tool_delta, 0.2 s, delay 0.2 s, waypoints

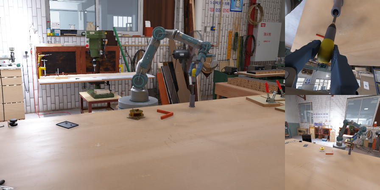R 399 278 2005, -37 77 -52, 82 0 -58, 34. Base. Camera 534, 0 22 98, 100 -1 0

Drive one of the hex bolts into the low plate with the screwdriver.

R483499481501499501466 B500500500
